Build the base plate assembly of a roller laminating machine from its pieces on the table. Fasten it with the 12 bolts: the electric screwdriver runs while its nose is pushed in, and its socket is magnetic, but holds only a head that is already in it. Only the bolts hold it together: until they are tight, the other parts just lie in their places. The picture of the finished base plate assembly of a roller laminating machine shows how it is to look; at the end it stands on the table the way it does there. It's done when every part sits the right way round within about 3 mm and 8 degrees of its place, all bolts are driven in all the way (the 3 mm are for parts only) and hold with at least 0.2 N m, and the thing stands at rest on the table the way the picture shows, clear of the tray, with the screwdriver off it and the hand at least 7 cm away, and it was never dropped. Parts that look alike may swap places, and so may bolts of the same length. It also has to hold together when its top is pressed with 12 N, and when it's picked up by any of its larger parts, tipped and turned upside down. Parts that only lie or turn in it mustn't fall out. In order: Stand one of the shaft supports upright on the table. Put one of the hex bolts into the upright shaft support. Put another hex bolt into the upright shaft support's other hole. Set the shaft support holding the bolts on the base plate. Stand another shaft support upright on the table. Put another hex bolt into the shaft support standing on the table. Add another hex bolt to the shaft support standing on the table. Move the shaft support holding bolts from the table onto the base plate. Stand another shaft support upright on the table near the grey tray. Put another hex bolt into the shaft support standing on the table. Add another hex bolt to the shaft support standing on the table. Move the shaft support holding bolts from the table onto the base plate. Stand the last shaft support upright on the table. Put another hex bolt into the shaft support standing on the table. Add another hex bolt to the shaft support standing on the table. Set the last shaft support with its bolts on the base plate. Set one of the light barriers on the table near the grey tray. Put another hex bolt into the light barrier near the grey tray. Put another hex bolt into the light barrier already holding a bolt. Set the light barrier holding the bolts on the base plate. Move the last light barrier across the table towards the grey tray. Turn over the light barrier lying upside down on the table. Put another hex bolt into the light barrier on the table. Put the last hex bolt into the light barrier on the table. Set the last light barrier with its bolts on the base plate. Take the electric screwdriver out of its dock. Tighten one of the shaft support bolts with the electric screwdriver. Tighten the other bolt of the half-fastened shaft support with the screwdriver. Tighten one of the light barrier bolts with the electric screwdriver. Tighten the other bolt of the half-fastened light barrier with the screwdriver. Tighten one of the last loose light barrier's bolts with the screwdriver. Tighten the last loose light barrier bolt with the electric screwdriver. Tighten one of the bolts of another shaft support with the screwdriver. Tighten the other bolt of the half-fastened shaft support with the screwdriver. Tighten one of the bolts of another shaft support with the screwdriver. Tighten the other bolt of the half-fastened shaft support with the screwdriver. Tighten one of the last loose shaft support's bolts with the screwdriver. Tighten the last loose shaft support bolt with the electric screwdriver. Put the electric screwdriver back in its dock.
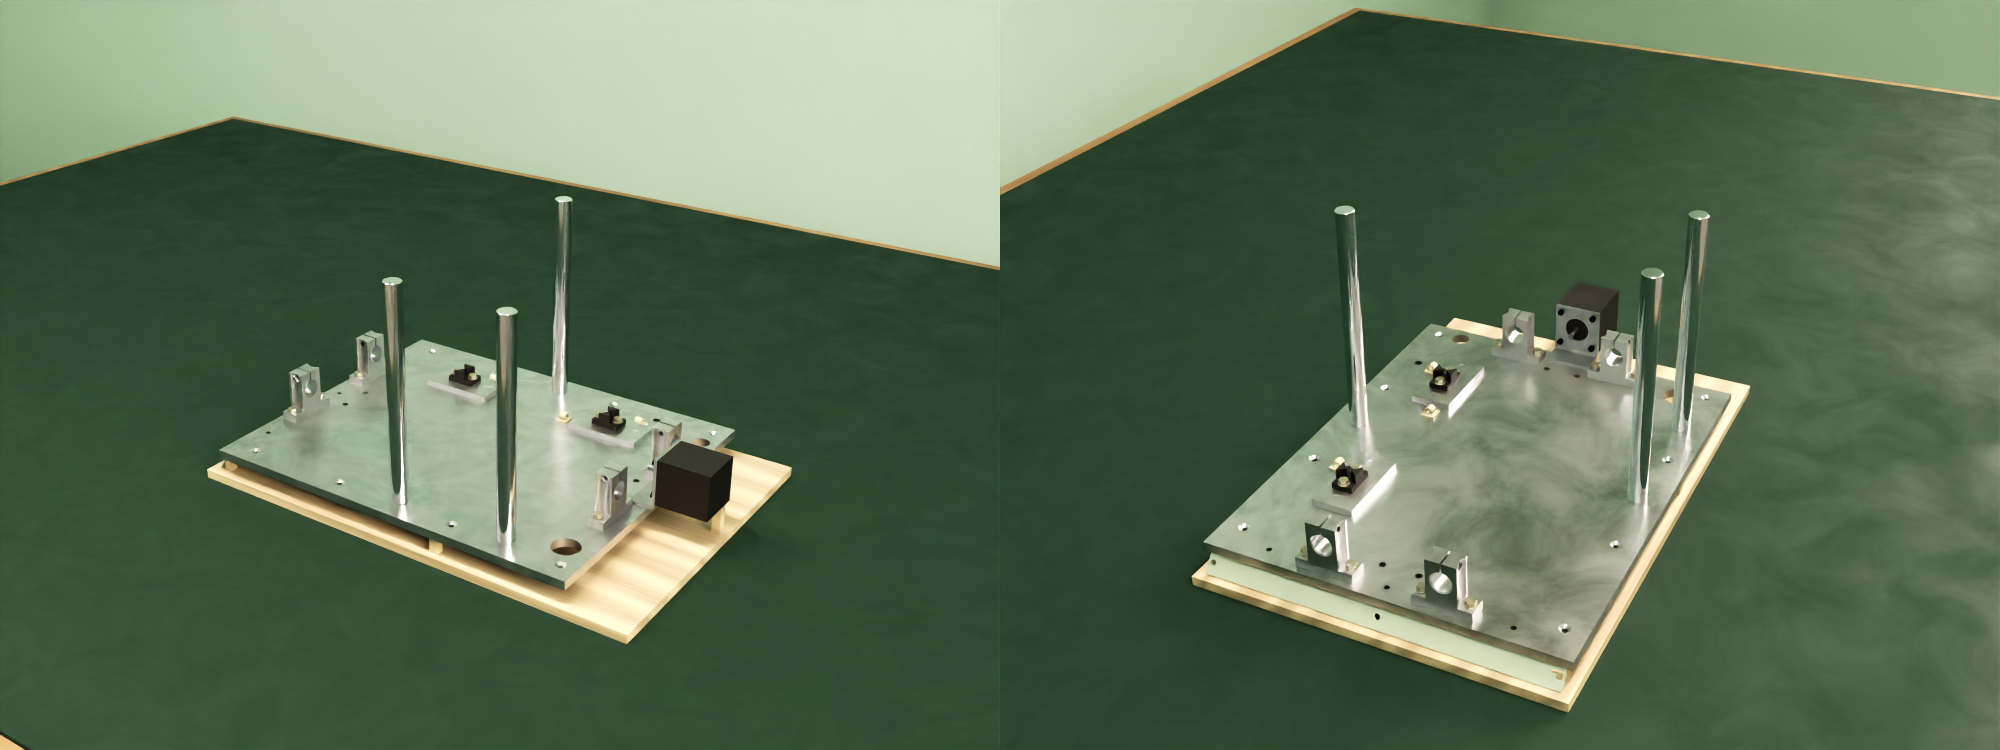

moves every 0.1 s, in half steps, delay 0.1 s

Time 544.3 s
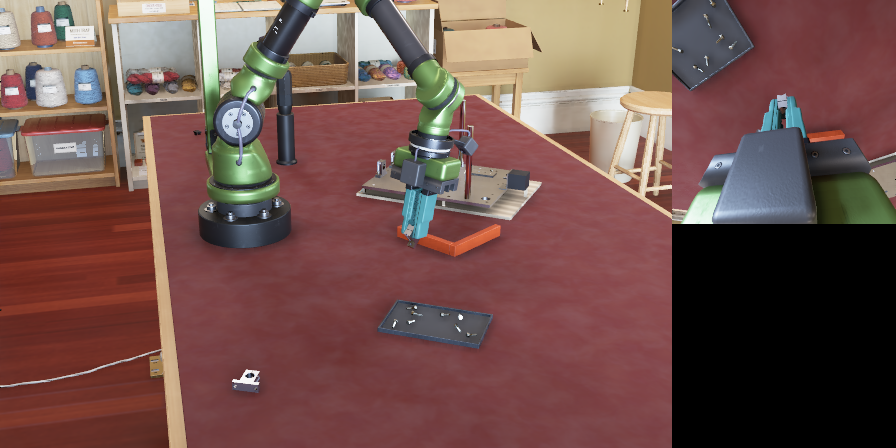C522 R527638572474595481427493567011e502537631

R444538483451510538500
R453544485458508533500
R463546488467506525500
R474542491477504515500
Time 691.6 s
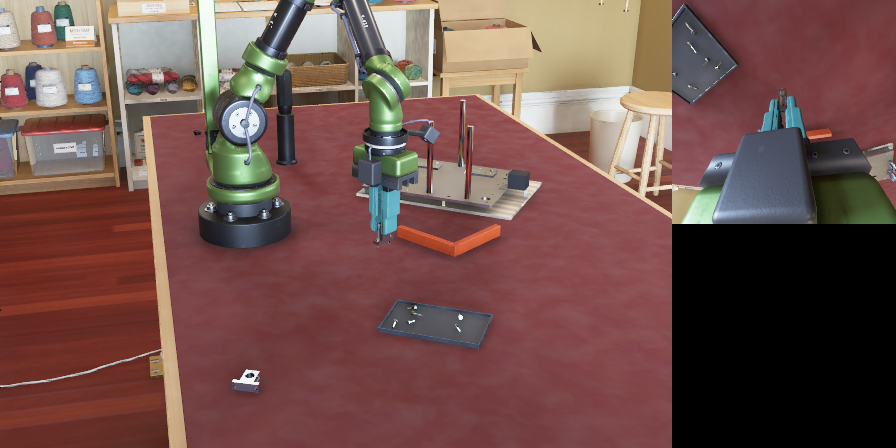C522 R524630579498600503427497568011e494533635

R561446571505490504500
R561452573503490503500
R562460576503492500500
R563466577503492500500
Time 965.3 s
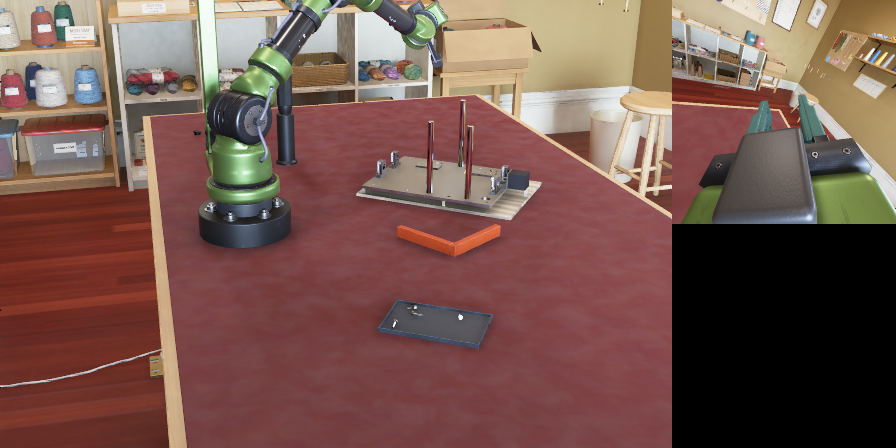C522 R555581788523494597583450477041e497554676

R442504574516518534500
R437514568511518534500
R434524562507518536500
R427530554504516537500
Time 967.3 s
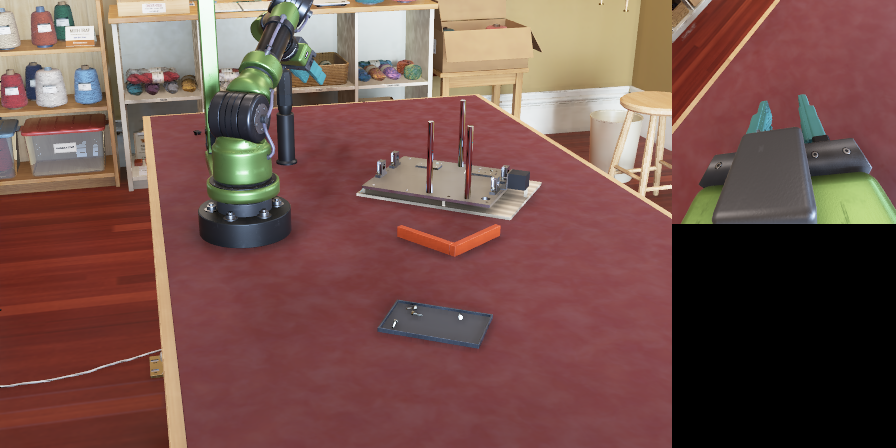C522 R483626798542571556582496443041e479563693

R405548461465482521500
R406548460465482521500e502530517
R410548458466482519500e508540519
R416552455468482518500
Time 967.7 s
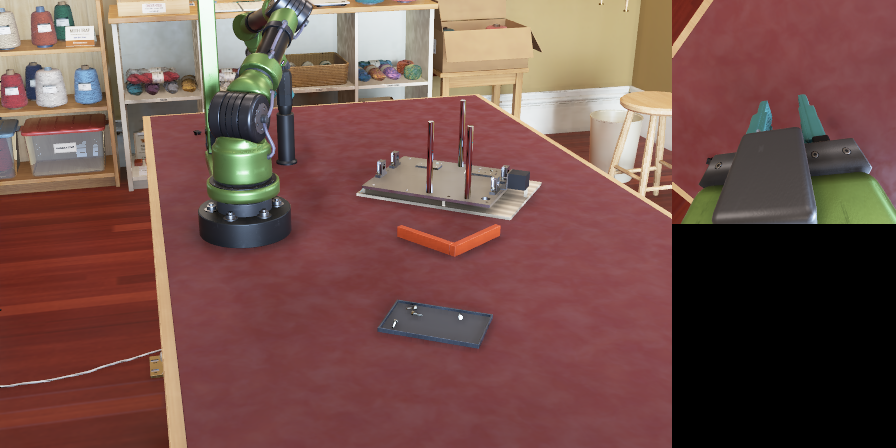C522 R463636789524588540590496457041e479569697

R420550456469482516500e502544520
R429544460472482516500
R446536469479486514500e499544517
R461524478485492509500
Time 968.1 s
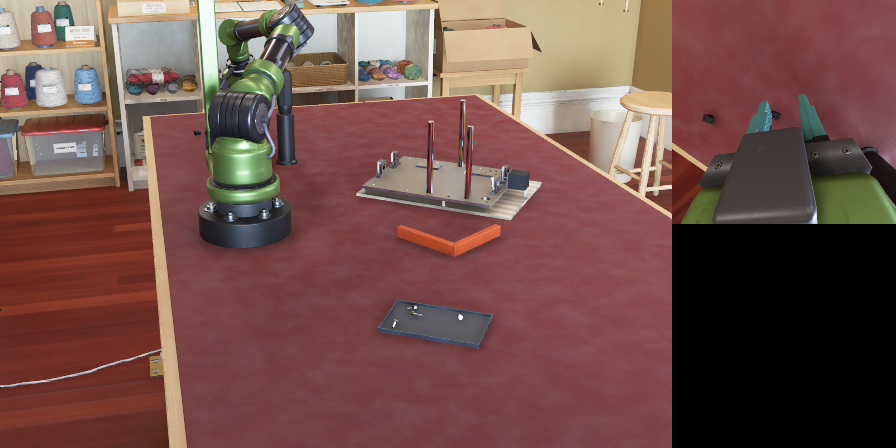C522 R447646780509597522595498469041e479578701

R477514487491496505500e499524507
R489506494
hold
hold
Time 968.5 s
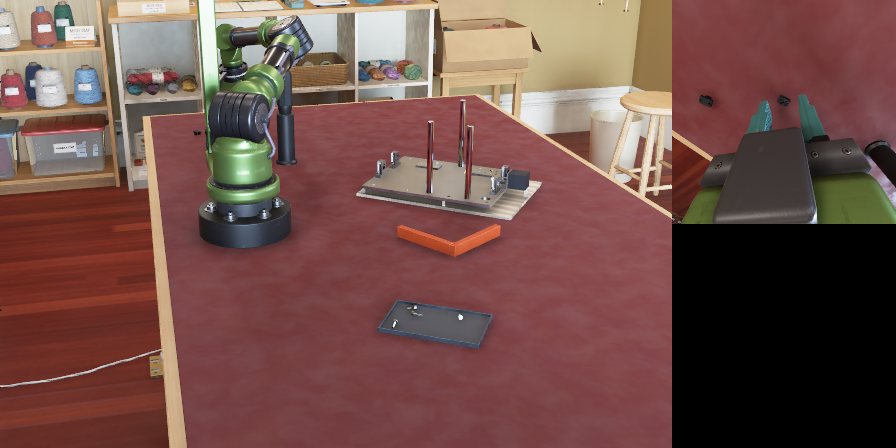C522 R442648778505598517596500472041e479581702

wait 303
R499498502500500500486
R499490502500506503500
R499480502502516507500
R502468501506528512500
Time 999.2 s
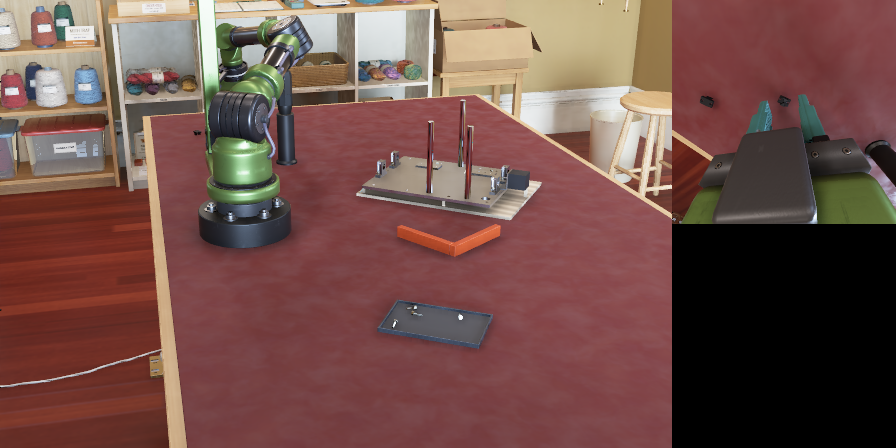C522 R442647778504598517595501469041e479580701

R499458502506538515500
R497452503508546519500
R497454503506552521500
R499462502504556524500
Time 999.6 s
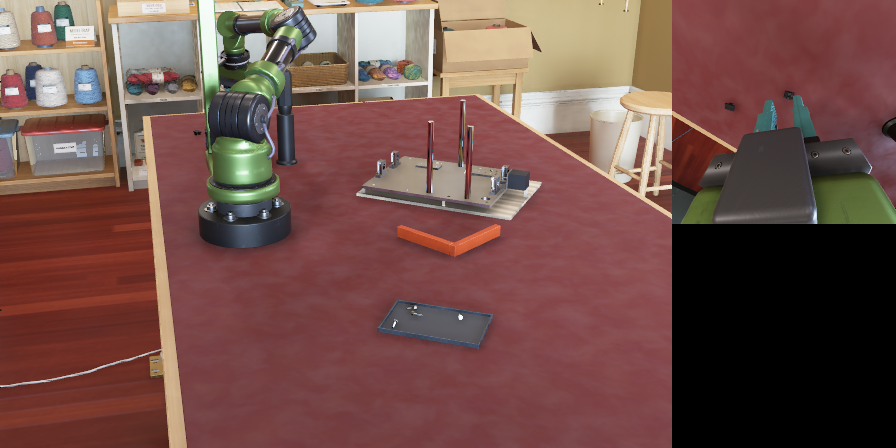C522 R442637779497597522578516439027e481573698

R499470504504558524500
R499476504501558524500
R499482502499556523500
R500488500497556523500e512498494
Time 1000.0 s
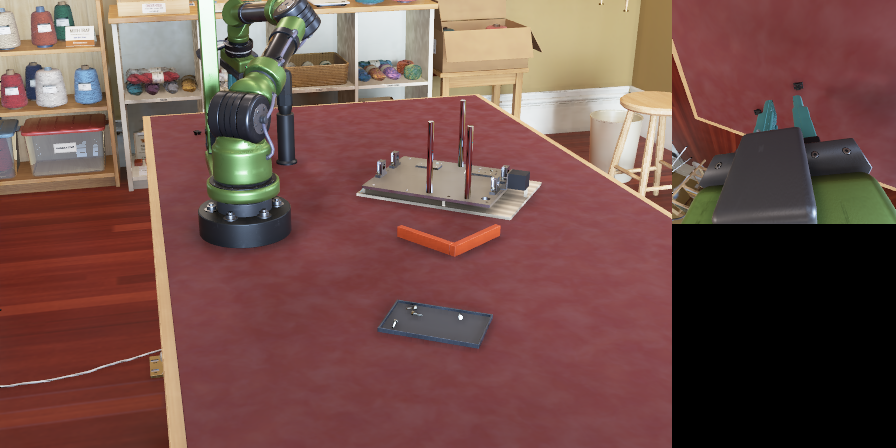C522 R442631779490596526542528413027e483568695

R499494502495558522500
R500498500494558521500
R500502500492558519500e501496498
R500510500491558521500e507510501
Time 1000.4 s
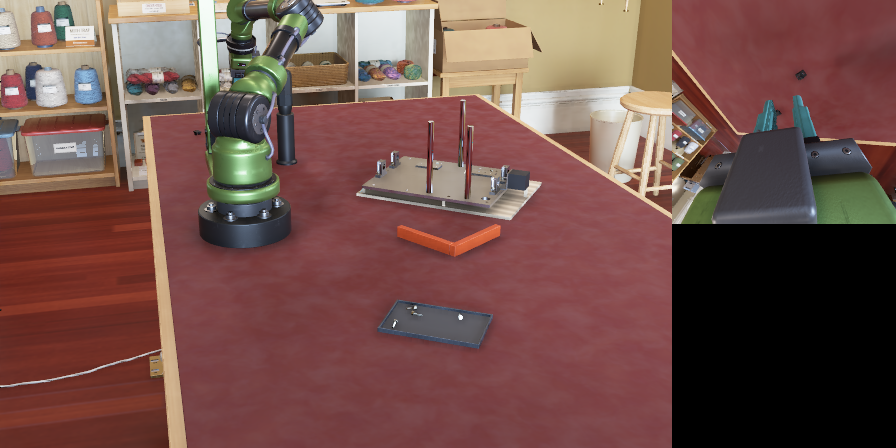C522 R442631779487595527503528404027e484568694

R501516498489558520500
R500520497488558518500e502506501
R498524496487558516500e503512505
R499534494487558516500
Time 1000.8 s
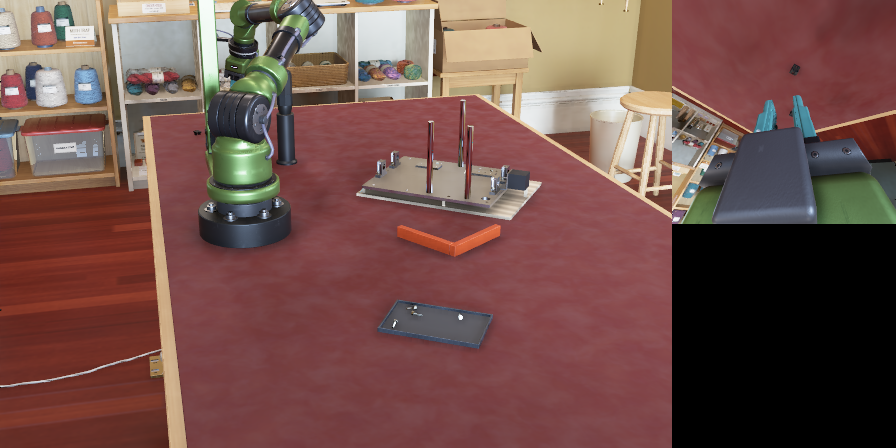C522 R442634779485596525459517410027e485570695

R501540493486554514500
R501540493487548513500e504520508
R499536494490540510500
R499528494492528506500
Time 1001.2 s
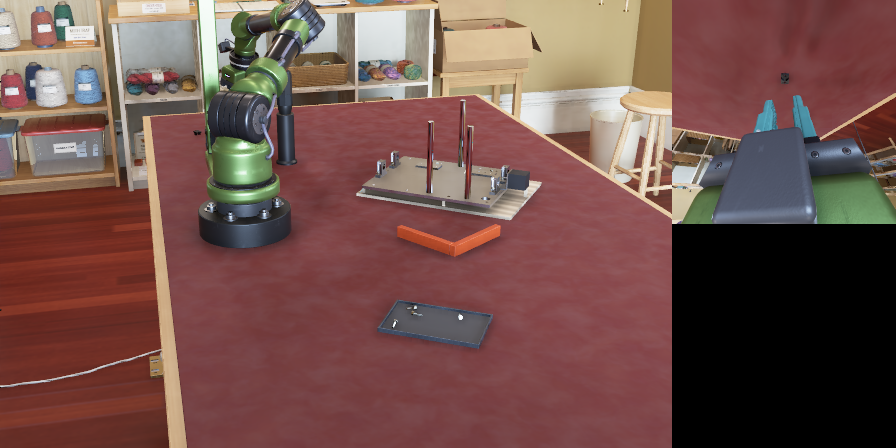C522 R442643777484596522425503434027e485573697

R500520497495518503500
hold
hold
hold
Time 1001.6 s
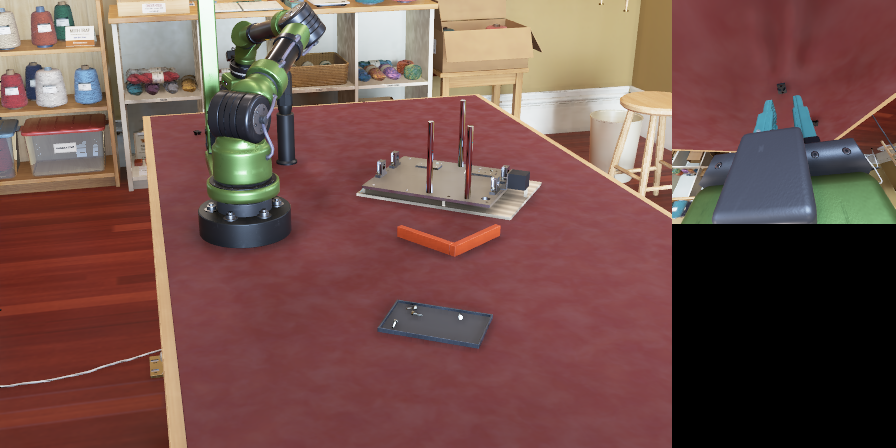C522 R442646777485597521420500440027e485574697

R500500500
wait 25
R499502502
R497510503
R498518506
R496528507
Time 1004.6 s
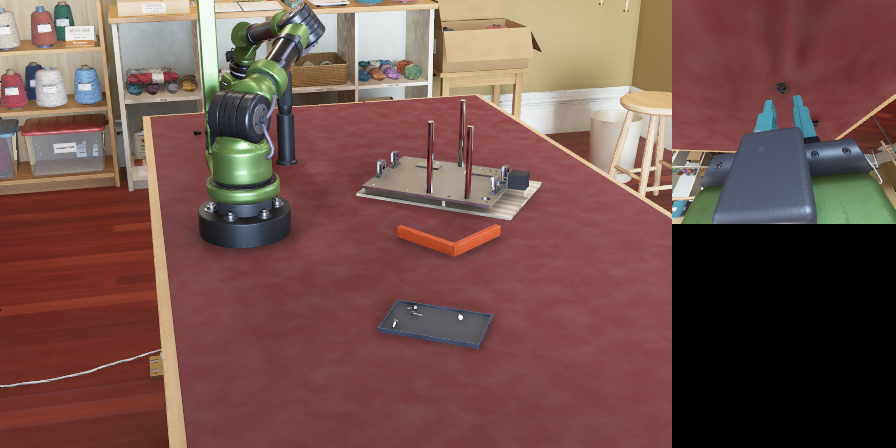C522 R441648778485597520420500440027e484575698

R495532509500502500500e502530510
R496528507
R498522506e502524507
R496516505
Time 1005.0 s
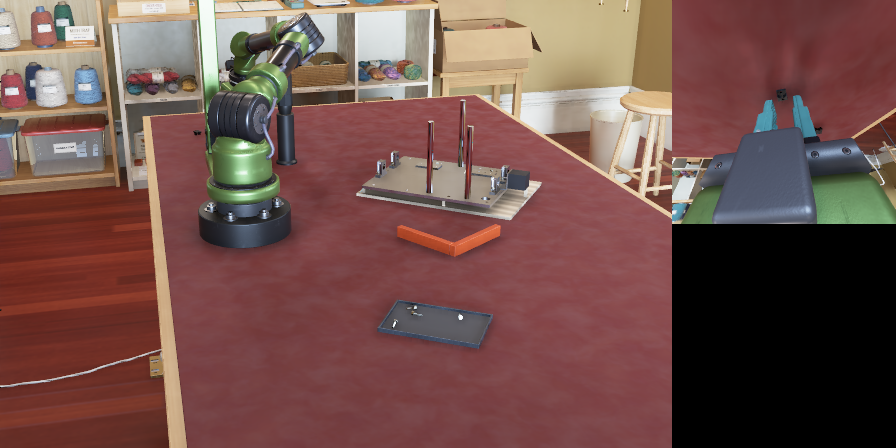C522 R441653779485597521419500441027e484581700

R497510503
hold
hold
R500500500500500500480
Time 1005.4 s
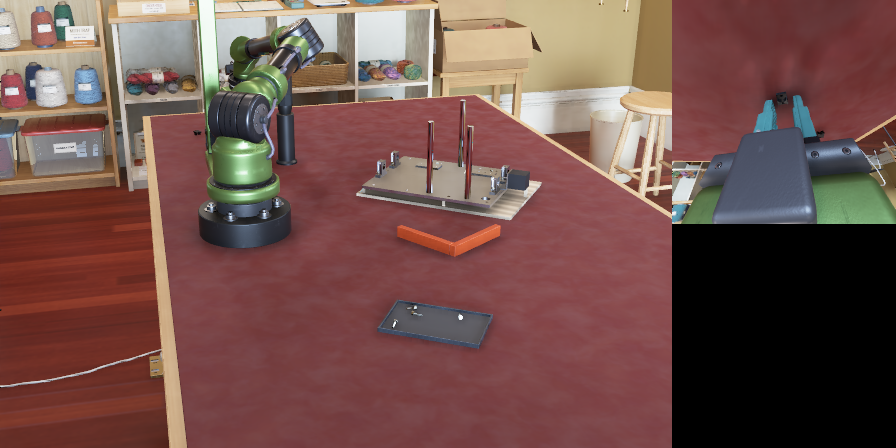C522 R440655780485597521419500441027e484582700

hold
hold
hold
hold
hold
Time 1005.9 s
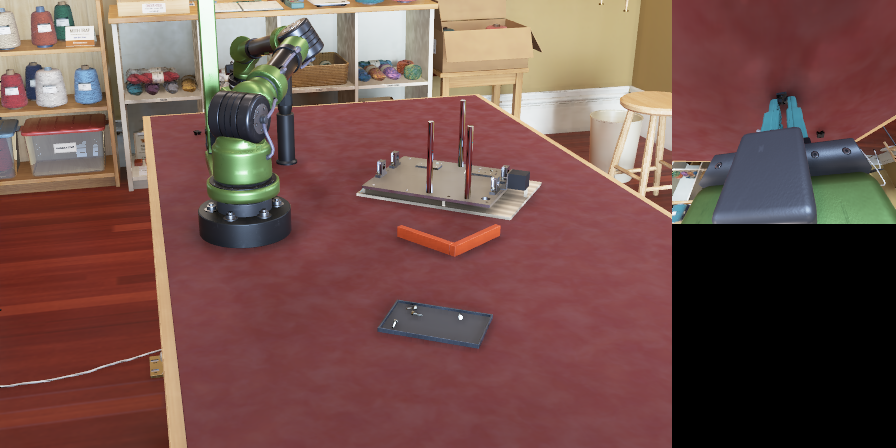C522 R440655780485597521419500441012e484582700

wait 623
R500494500
R501484498
R504470495
R508454491
R510436488
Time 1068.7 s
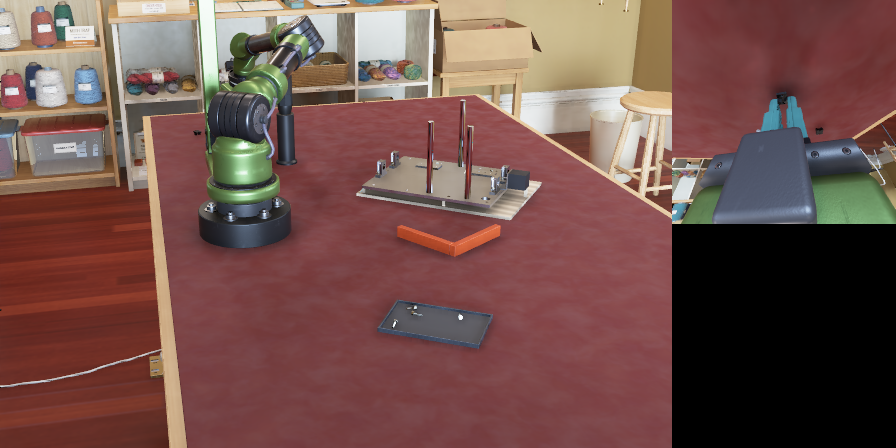C522 R441650779485597521419500441012e485578699

R514422486
R517414483500500500500
R521410481
R524408481e514462473
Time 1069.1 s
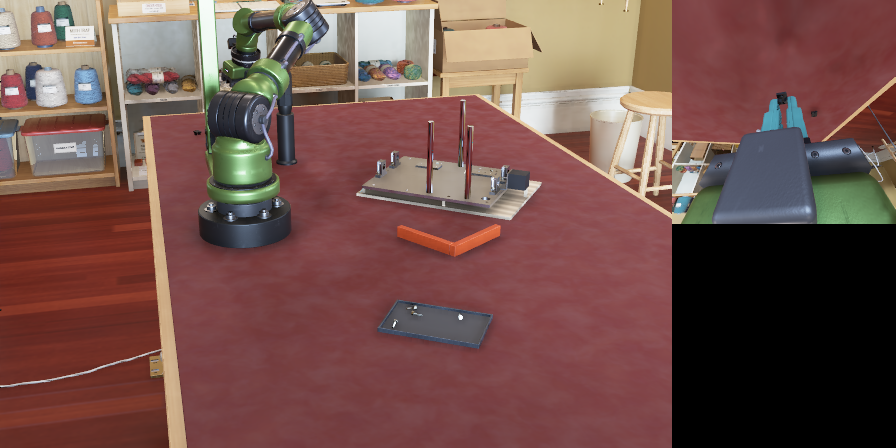C522 R444633776485597521419500441012e488568693

R527410483500498497500e516474477
R538416485502498491500
R553424486504496483500
R570432490506494474500
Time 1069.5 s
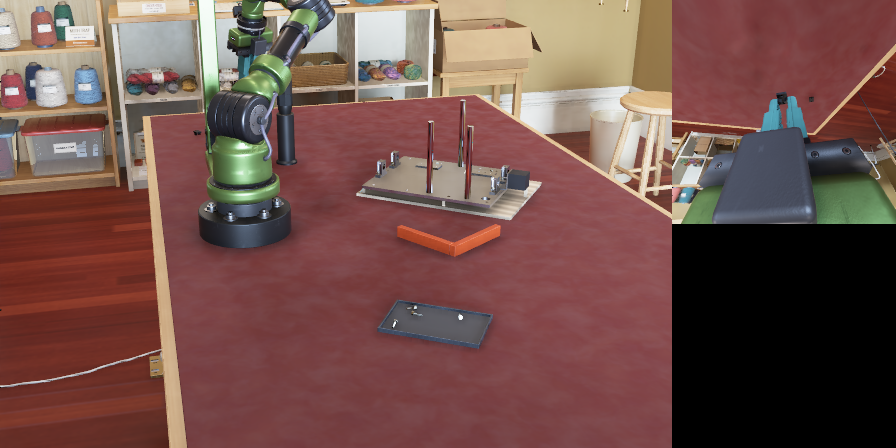C522 R453613772491597523421507439012e490561688

R585442494509494466500
R596450493510492462500e511470468
R603458488509492458500
R607466486505492455500
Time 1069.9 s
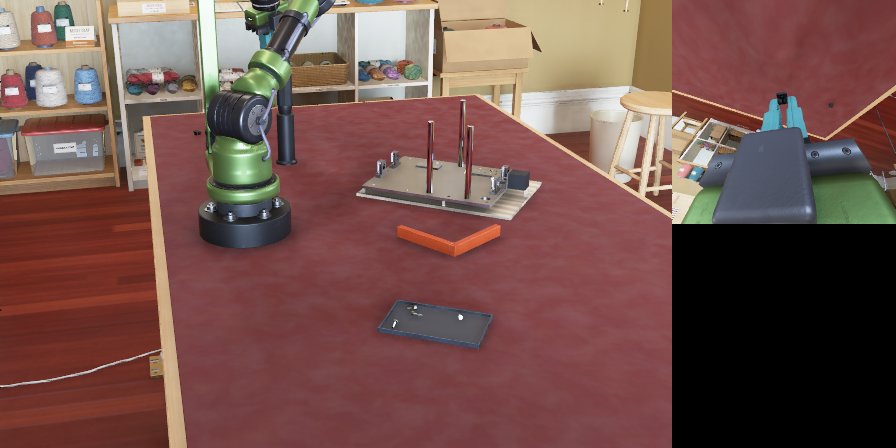C522 R472602770515594530429531437012e492554680

R608472485505492453500
R607474479504492454500
R607474473502492453500
R607474466501492452500
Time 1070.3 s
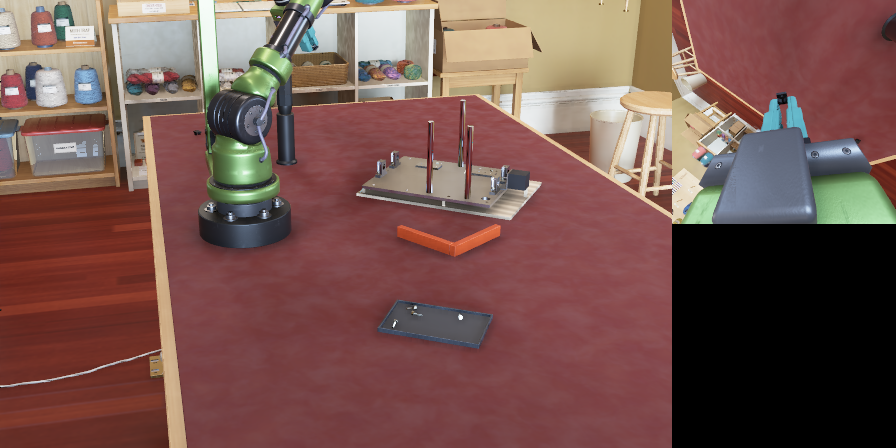C522 R495595766544583534449555434012e495548672

R606476462499490450500
R603476463496490451500
R601476461492490450500
R598474459490490448500e511486458
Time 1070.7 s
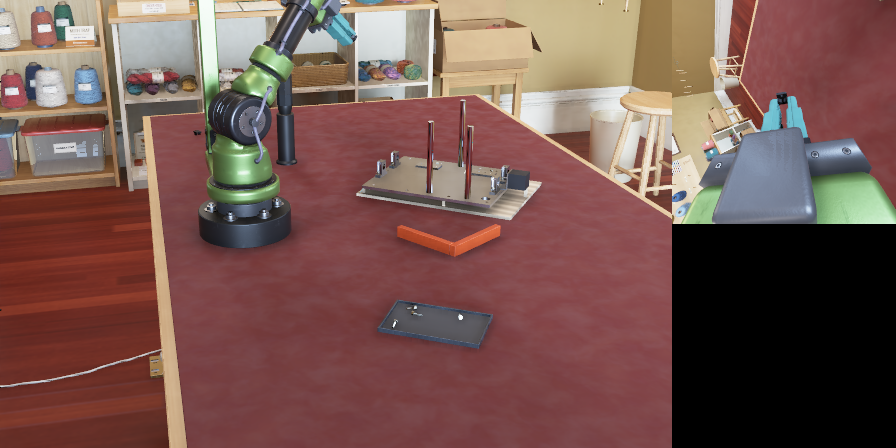C522 R518590758569563537477567429012e497542662

R596474455489490444500
R589474451486488445500
R583476446483486442500
R577478444480486442500e504486454
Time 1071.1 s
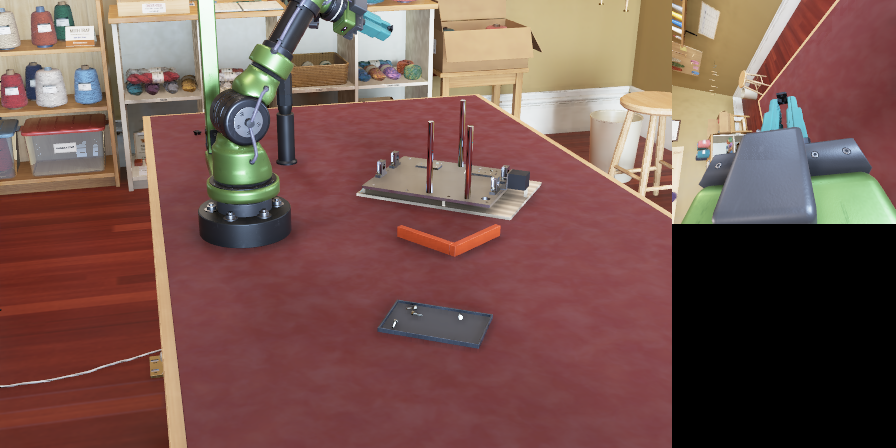C522 R535585749584538539506564423012e498539652

R572478443477486443500
R565480445474486443500
R559484447471486443500
R552486449469486443500e508498465
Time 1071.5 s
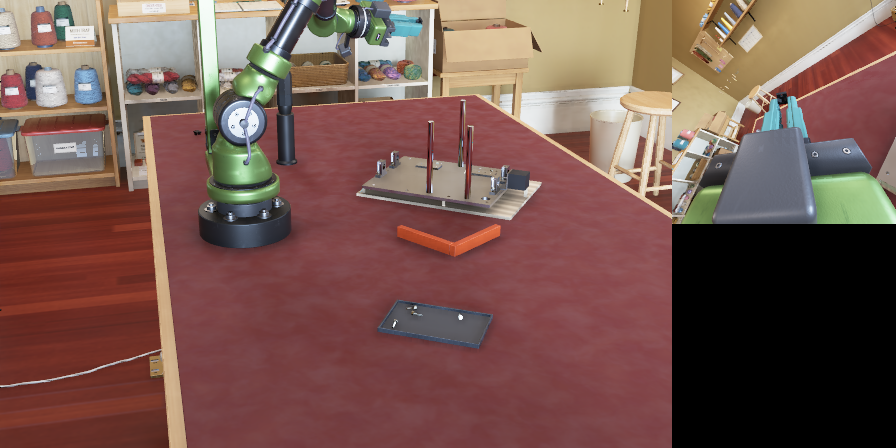C522 R551581735589505545541535416012e498537643

R545486449466486447500
R536490449463486447500
R530494450462486448500
R525498453461488450500
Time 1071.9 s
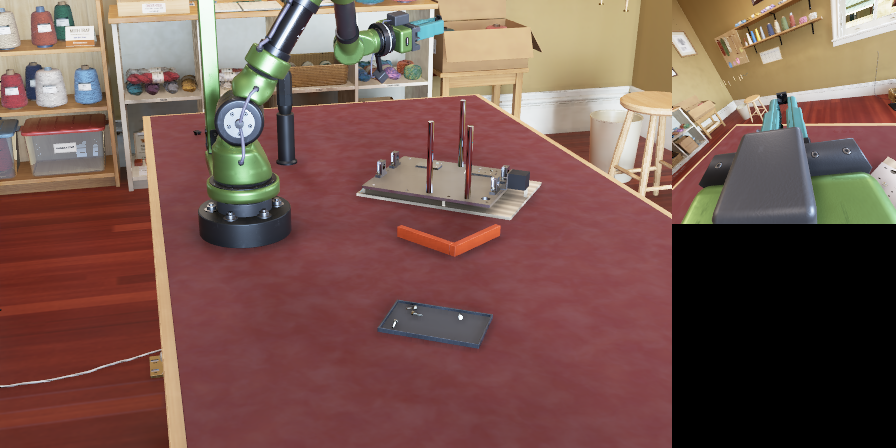C522 R559579726583486555555498416012e499536636

R522500454458488450500
R519500454457488452500
R518502453455488453500
R515506453454490455500
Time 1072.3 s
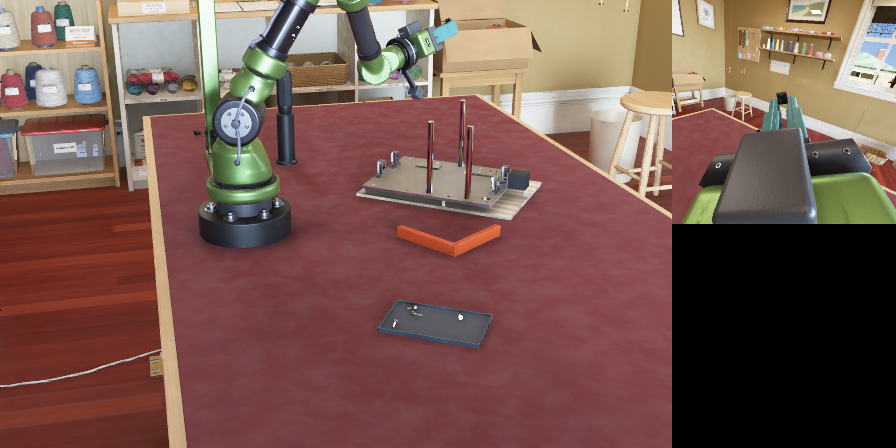C522 R564579714568477569552449432012e496534631

R514510452454490455500
R512512448453492456500
R514514442450492457500
R514518439449492458500
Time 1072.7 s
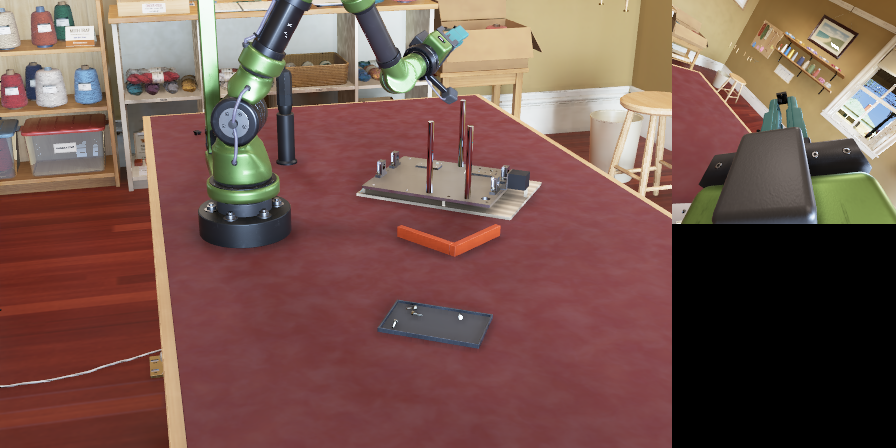C522 R567582703557483580532415459012e493532627

R515522435449494461500
R511524429448494463500
R508528424447494464500
R507530418445494466500
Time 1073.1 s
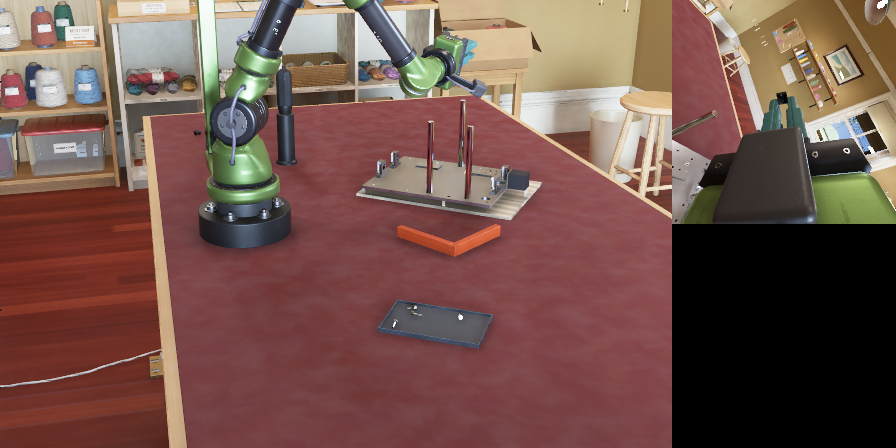C522 R569588687551500586507400497012e488531625

R504532416444494467500
R505534409443494469500
R502536403443494472500
R500538399445494476500
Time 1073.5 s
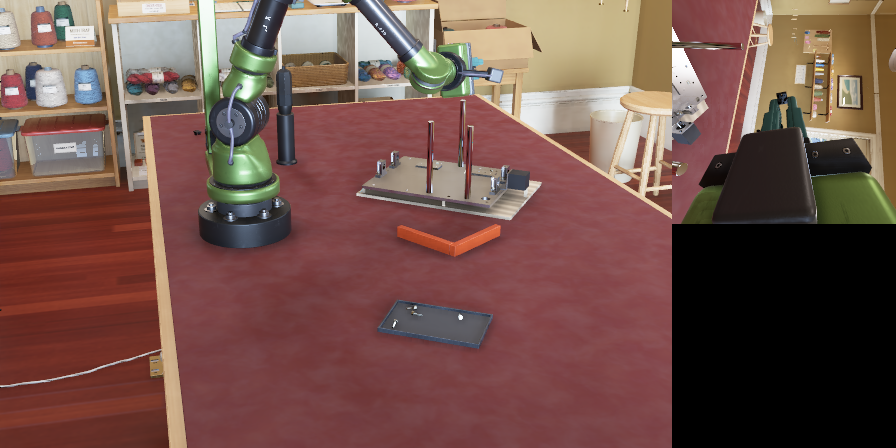C522 R570595668549524583483409537012e484529623

R496538401446494477500
R493538401447492480500
R489540403449492484500
R483540404450490485500
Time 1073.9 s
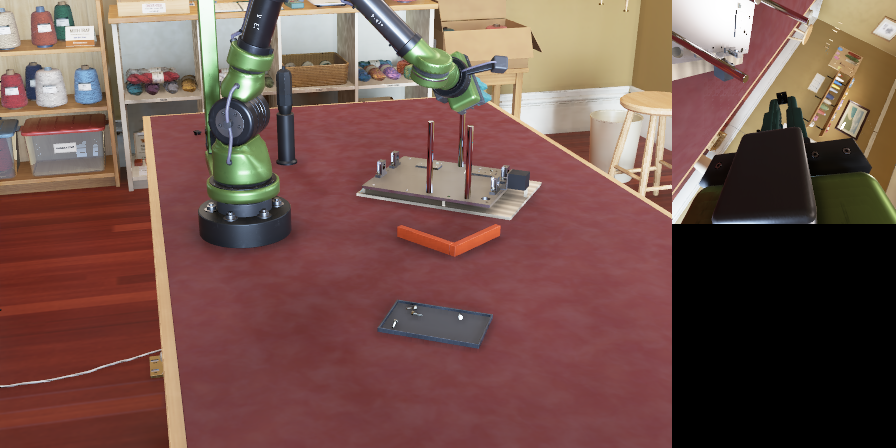C522 R569602649551545574469430564012e481528622

R477542404450490488500
R472544405452490492500
R466548405454488493500
R461546406456486497500
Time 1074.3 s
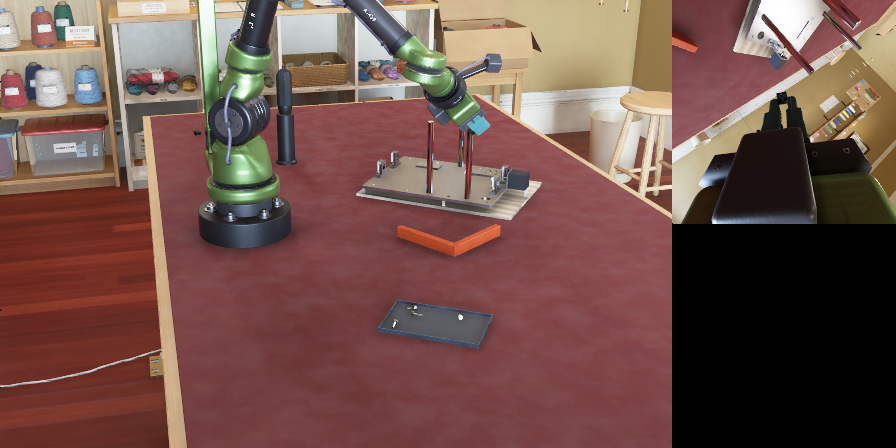C522 R564611628550564558458459581012e479528621

R454546411456484500500
R449546417459482503500
R444548420461482504500
R437554425464480507500
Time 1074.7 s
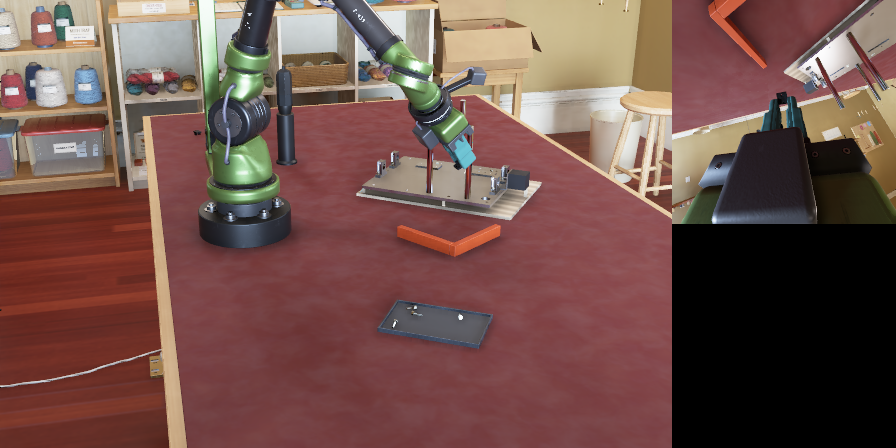C522 R552622607543581540446488583012e478527620

R431558433467478509500
R426562442471476513500
R423564452476476514500
R419568463479476514500
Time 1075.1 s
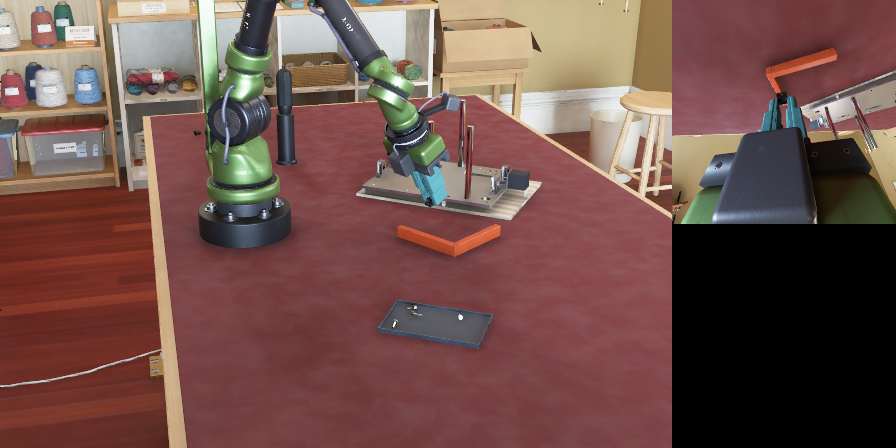C522 R539633596532590529434500575012e479528617

R422568472481476513500
R430566482487478513500e519510474
R445560489491482511500
R462550492495488509500
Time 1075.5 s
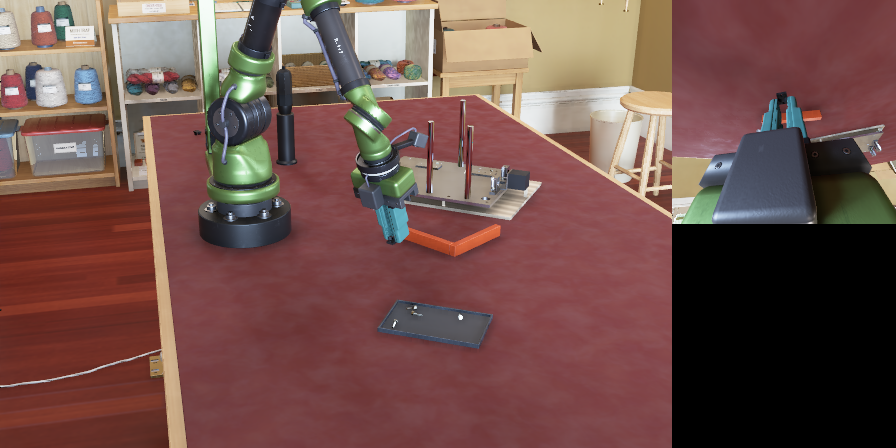C522 R523648590520595523422501563012e483531612

R475536495495492506500
R487522497
R497512500
hold
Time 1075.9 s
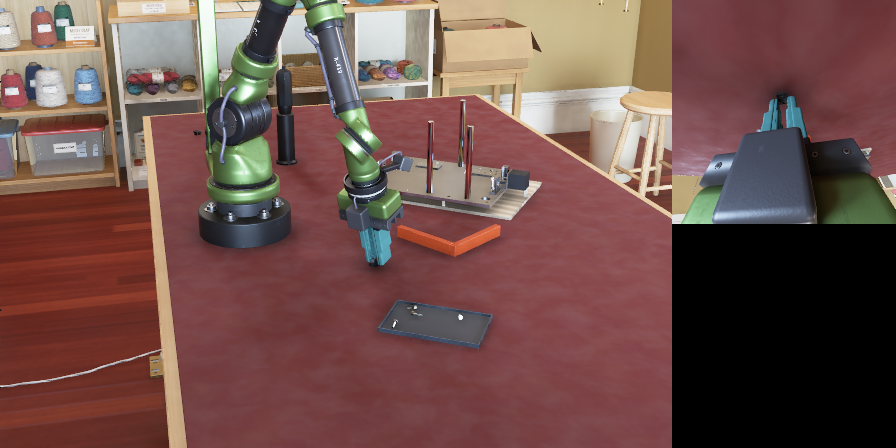C522 R518655590515597521419500559012e487532610

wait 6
R500500500500500500514
hold
hold
hold
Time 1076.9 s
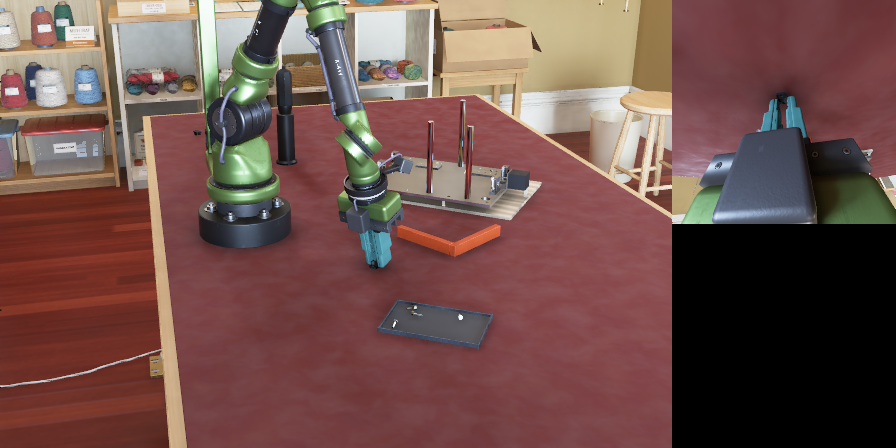C522 R519655590515597521419500559012e487532610

hold
hold
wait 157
R501498498
R501492498
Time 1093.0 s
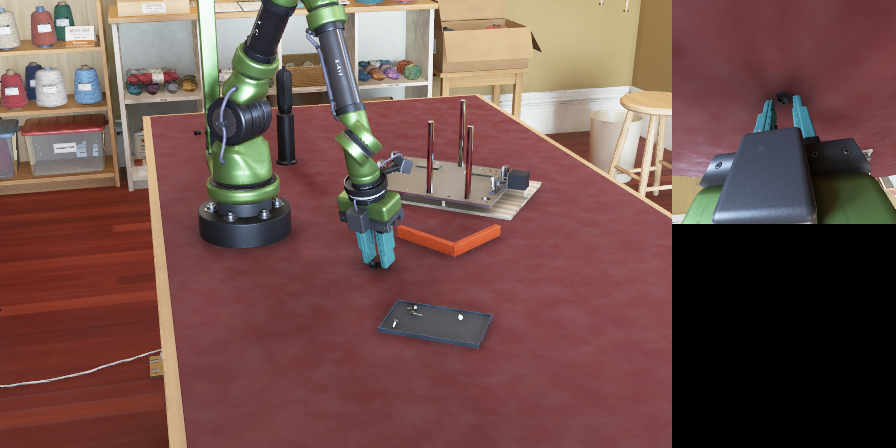C522 R519655590515597521419500559026e487532610

R500484497
R500476497500500500485
R508470496503506497500
R517464495507514495500
